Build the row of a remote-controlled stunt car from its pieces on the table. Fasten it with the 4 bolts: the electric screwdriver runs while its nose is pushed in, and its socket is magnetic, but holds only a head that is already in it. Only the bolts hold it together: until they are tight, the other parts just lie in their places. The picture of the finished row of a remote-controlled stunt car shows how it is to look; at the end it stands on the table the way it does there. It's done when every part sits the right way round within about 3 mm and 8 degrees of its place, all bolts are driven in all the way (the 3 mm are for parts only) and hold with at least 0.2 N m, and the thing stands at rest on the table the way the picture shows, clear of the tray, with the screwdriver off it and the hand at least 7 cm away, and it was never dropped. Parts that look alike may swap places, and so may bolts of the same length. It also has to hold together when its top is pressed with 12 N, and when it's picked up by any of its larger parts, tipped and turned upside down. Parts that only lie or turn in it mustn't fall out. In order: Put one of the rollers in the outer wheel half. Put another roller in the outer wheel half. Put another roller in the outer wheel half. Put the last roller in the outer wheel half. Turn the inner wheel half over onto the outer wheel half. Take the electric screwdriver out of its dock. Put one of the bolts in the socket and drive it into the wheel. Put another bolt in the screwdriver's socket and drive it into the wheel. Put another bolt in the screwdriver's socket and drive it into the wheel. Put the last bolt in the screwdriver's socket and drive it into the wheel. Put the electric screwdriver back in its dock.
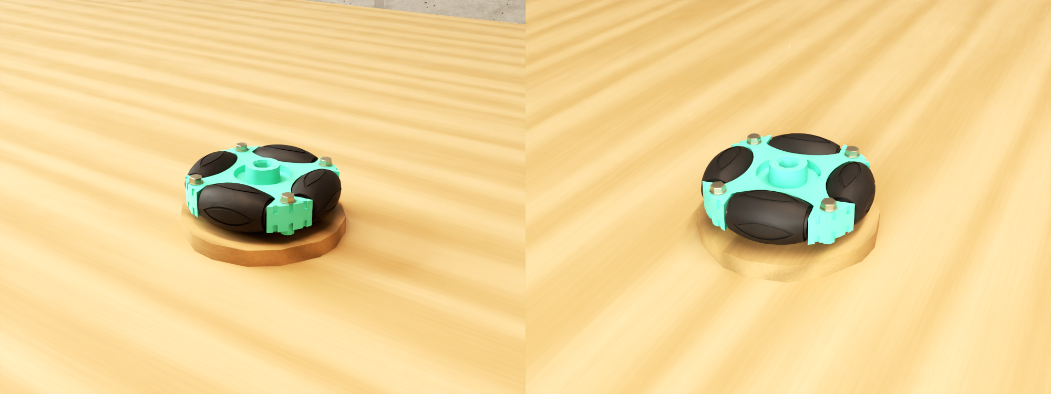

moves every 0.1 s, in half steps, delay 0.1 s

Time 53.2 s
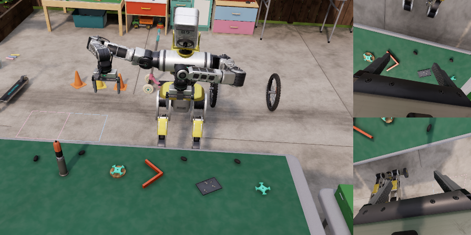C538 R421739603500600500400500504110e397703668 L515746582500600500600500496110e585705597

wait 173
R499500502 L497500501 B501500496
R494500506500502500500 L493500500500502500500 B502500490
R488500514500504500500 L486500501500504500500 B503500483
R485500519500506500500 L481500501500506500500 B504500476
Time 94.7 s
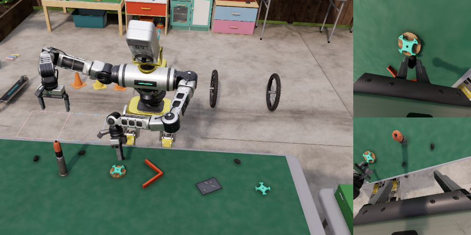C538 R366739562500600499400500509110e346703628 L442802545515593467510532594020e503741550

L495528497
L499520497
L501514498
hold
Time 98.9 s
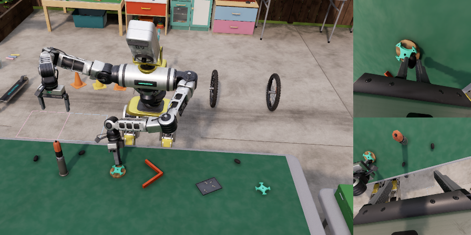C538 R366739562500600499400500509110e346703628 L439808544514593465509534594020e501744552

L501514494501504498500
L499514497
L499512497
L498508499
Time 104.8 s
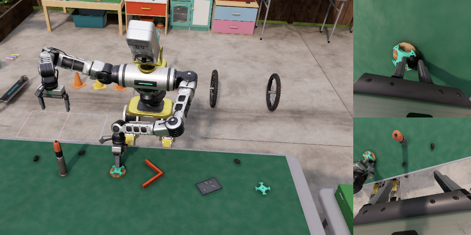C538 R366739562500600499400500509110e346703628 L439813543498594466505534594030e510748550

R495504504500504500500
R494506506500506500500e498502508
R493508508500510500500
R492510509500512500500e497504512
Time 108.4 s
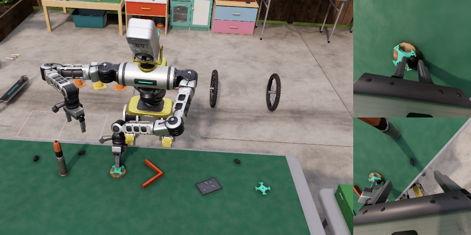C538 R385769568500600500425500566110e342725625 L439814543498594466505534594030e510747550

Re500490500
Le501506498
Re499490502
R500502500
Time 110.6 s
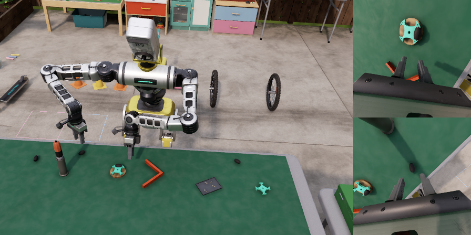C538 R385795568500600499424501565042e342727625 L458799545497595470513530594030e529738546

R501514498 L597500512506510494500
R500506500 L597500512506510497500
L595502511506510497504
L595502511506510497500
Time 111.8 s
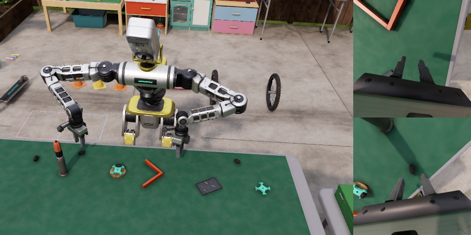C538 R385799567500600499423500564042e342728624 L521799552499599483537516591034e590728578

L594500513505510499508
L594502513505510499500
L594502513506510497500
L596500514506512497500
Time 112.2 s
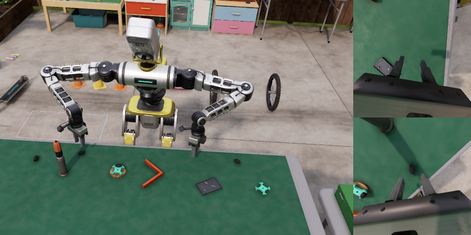C538 R385799567500600499423500564042e342728624 L542799555499599487544512589042e600725602

L597500512505512499500
L595498511505510499500e501498570
L591496511506510497500
L591498511506512497500
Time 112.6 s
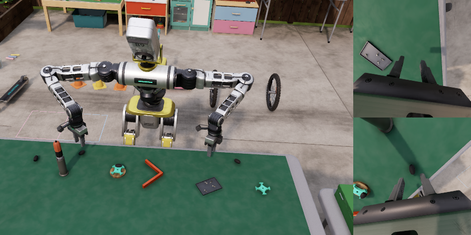C538 R385799567500600499423500564042e342729624 L563799557499600492552507585042e602723620

L591500511505512499500e496500539
Re501492498 L593500512505510499500
L590498512505510499500e496502523
Re500496500 L581502512505510499500
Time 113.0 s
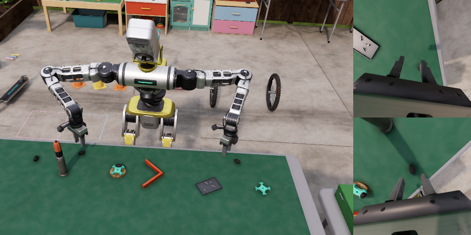C538 R385799567500600500423500564042e342729624 L584798560500600497559503581042e601722628

L563502511505508499500e498508511
Re500494500 L543500506
L526502503501502498500e500508504
Re500494500 L512500500
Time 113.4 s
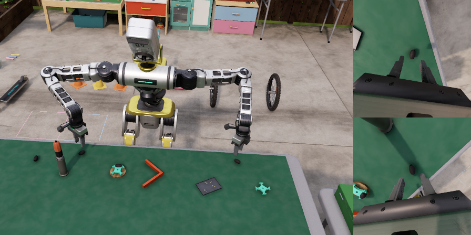C538 R385799567500600500423500564042e342729624 L598799562500600500563500578042e601722631

Le499506502
Re498494499
hold
hold
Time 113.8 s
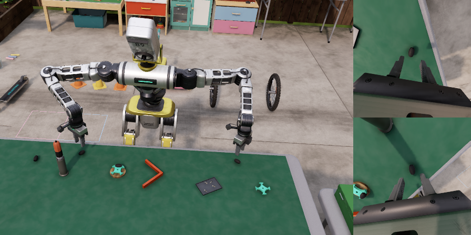C538 R385799567500600500423500564042e342729624 L600799562501600500563499577042e601723631

hold
hold
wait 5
R500504500500502500500
R501518498500504500500
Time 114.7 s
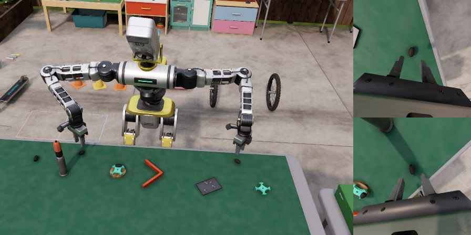C538 R385799567500600499423500564042e342728623 L599799562501600500563499577042e601722631

R501536498500504500500
R499554502500504500500
R499560502
R499552502500502500500
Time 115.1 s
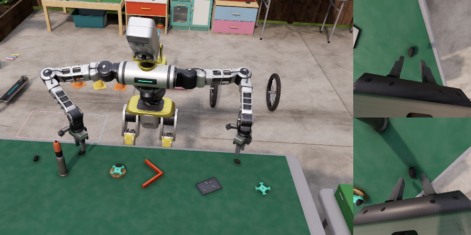C538 R385808567500600500425500566042e343730622 L599799562501600500563499577042e601722631

R500538500
R500524500
R500514500
hold
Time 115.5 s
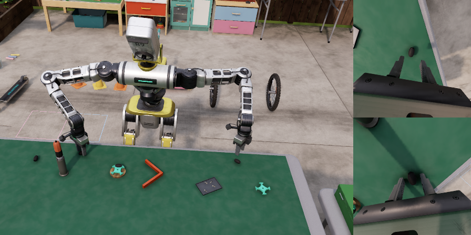C538 R385816567500600500426500567042e343733620 L599799562501600500563499577042e601722631

hold
R500500500
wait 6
R500500500500500500495
hold
R500500500500500500495
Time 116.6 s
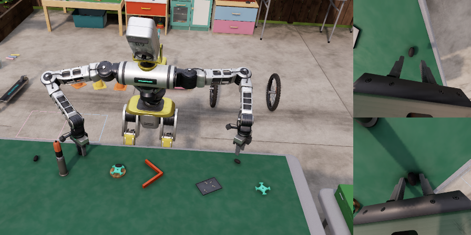C538 R385816567500600500426500567037e344734620 L599799562501600500563499577042e601722631

hold
R500500500500500500495
hold
R500500500500500500495
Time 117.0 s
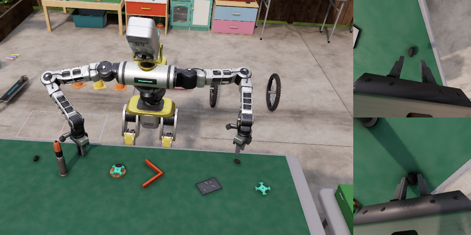C538 R385816567500600500426500567028e344734620 L599799562501600500563499577042e601722631

hold
R500500500500500500495
hold
R500500500500500500495
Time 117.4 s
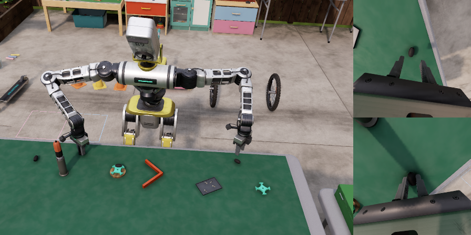C538 R385816567500600500426500567021e344734620 L599799562501600500563499577042e601722631

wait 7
R500494500
R498486499
R499472497
R505458496500498500500
R514454487498494496500
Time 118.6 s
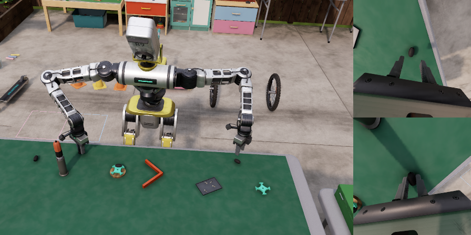C538 R385813567500600499426500567021e343733620 L599799562501600500563499577042e601722631

R528456479497486494500
R547466470494478490500
R567480460492470486500
R579494451490466485500e515520442
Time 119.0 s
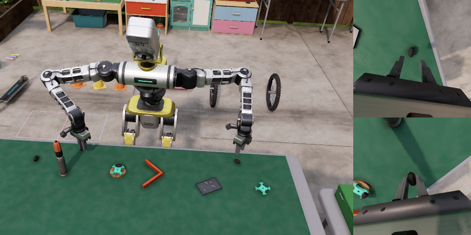C538 R392804563505600497419506559021e344732618 L599799562501600500563499577042e601722631

R585502445488464484500
R588500442486462485500
R589498445483462486500
R588500447481462485500
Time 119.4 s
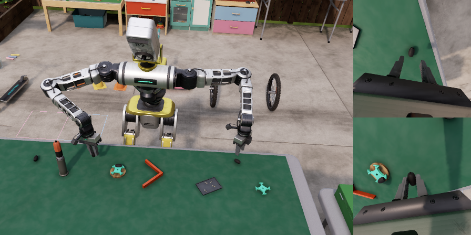C538 R410803551518598491408520533021e348738604 L599799562501600500563499577042e601723631

R585504448483466486500
R574508455484472488500
R556516467486478492500
R533522479491486495500
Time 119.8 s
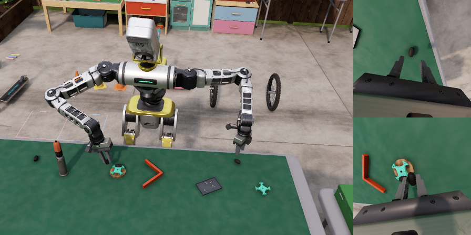C538 R428804539531594485405532505021e355744592 L600799562501600500563499577042e601723631

R514526487495494497500
R506526494498498499500
R501518498
R500510500
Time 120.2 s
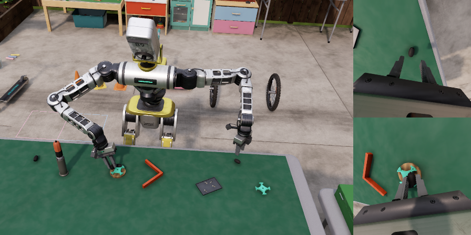C538 R433809536534593483406534497021e358747589 L599799562501600500563499577042e601723631

hold
hold
hold
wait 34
R498502499498500499500
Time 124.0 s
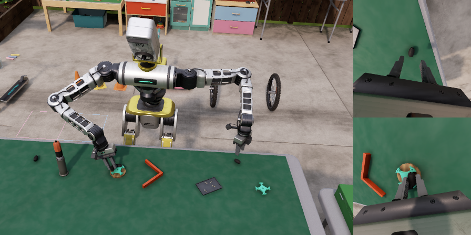C538 R433810536534593483406534497021e359748589 L599799562501600500563499577042e601723631

R498506499496502500500
R497510501
R498508503
R498506503
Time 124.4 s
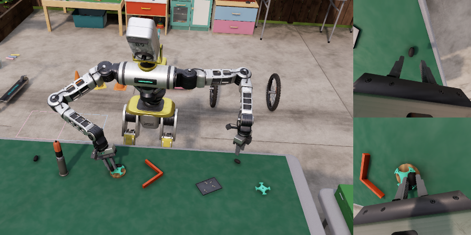C538 R433812536534592481406534497021e358748590 L599799562501600500563499577042e601723631

hold
R499502502504500500500
R500504500509500501500
R499504497514500499500
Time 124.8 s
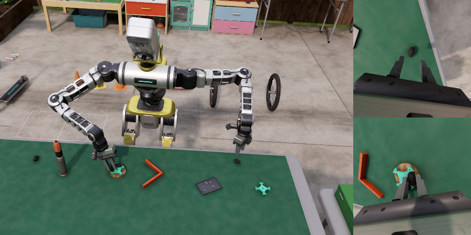C538 R432813537534593483406534498021e358749590 L599799562501600500563499577042e601723631

R498504499517500498500
R498504499516500500500
R498504499513500501500
R498502499509500501500
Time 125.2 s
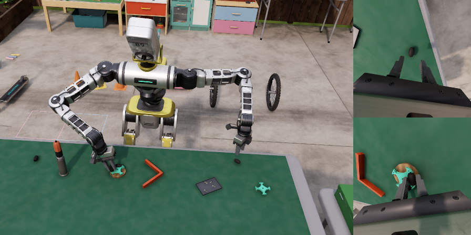C538 R432813536535594495406535502021e361749587 L600799562501600500563499577042e601723631

hold
R500502500
hold
hold
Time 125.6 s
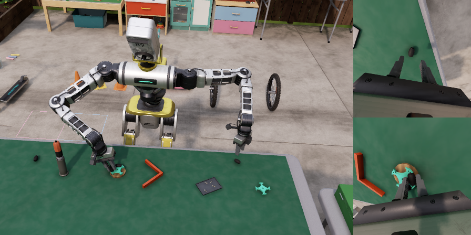C538 R432814536535594497406535503021e361749586 L600799562501600500563499577042e601723631

R500502500500500500515
R500502500500500500509
hold
hold
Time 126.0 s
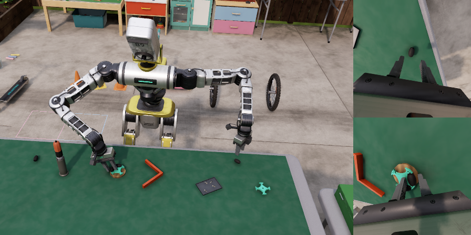C538 R432814536535594497406535503030e361749586 L599799562501600500563499577042e601723631

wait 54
R500498500 L500502500
R500490500 L500512500
R499478497 L500528500500496500500
R497462501502502501500 L499546497500494500500
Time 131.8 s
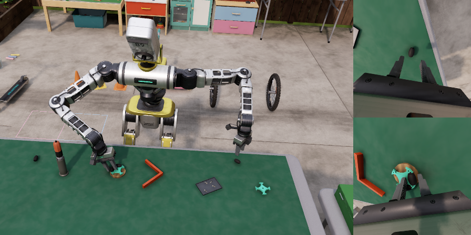C538 R432813536535594497406535503030e361749586 L599800562501600500563499577042e601723631

R494448506502504501500 L500560496500494500500
R483450518506516501500 L499556497
R465460528512532503500 L502542501
R447478544519550504500e461470544 L502528501
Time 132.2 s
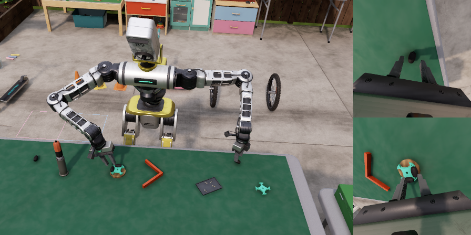C538 R430803538534594497406534509030e358745588 L599811561501600500560499580042e602723625

R434490554522562506500 L502518501
R427498559521566507500 L502510501
R423502562521570507504
R418500559521572507500 L500500500
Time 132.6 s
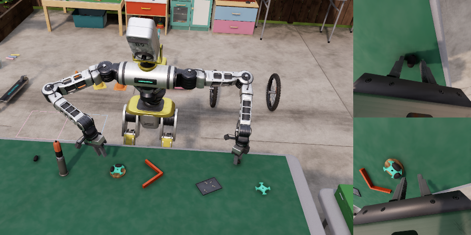C538 R417800549529596497419526553030e349738601 L600816561501600500560499580042e602723623

R414500554521572507500
R412498549519574506500
R411498546518574508500
R409496542516576509500
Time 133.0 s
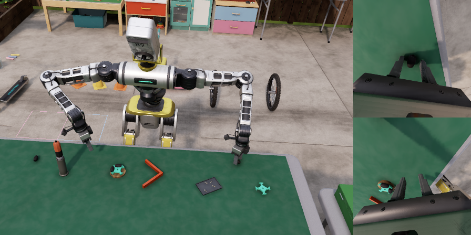C538 R398800562522597498460511591034e343731619 L600816561501600500561499580042e602723623

R407496537516578509500
R406500527514580508500
R404504514514580508508
R401504503513578510500
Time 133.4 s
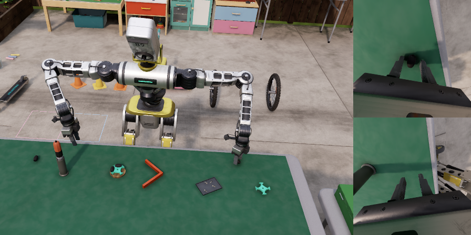C538 R377799570515599498519499598034e342722634 L600816561501600500560499580042e602723623

R400500493511578509500
R403498481507576508500
R407498470507572508500
R413500459505568507500
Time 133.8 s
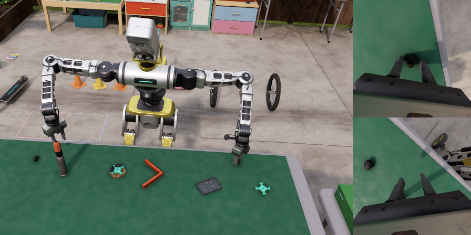C538 R355799569509600499572494569042e342720637 L600816561501600500560499580042e602723623

R417500455504566509500
R421500452502560508500
R428500452500554507500
R444498461500542507500
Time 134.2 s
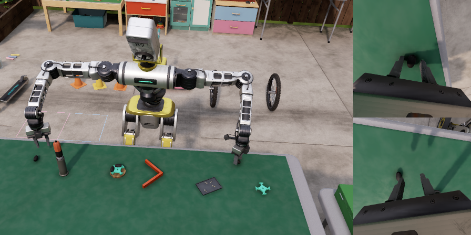C538 R336799560503600500597497525042e342725629 L600816561501600500560499580042e602723623

R465500473501528505500
R481500485501514503500
hold
hold
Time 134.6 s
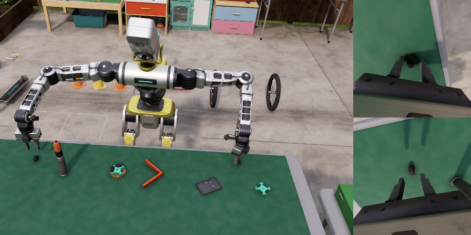C538 R327799554500600501600500502042e343729623 L600816561501600500560499580042e602723623

hold
hold
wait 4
L500502500
L498504499
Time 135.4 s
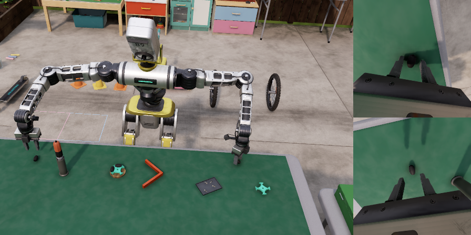C538 R327799554500600501600500502042e343729623 L600816561501600500560499580042e602723623

hold
hold
L500500500500500500495
hold
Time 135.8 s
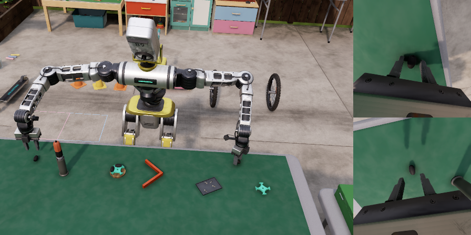C538 R327799554500600501600500502042e343729623 L600817561501600500560499580042e602723622

L500500500500500500495
hold
L500500500500500500495
hold
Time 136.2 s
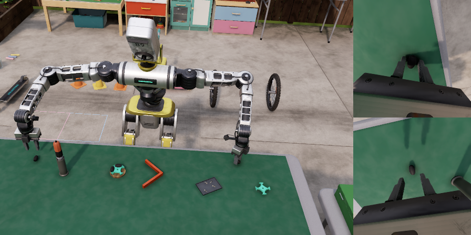C538 R327799554500600501600500502042e343729623 L600817561501600500560499580027e602723622

L500500500500500500495
hold
L500500500500500500495
hold
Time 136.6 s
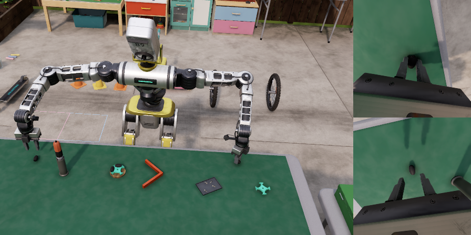C538 R327799554500600501600500502042e343729623 L600817561501600500561500580021e602723622

hold
hold
L500500500500500500495
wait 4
L501492498
L501482498
L497466498e498504520
Re500494500 L492454498
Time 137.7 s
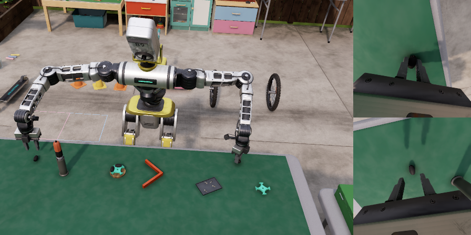C538 R327799554500600501600500502042e343729623 L600815561501600500561500580020e602723623

L477450496501504503500e498502520
L458456492500508504500
L434474487498512503500
L416488482497514505500
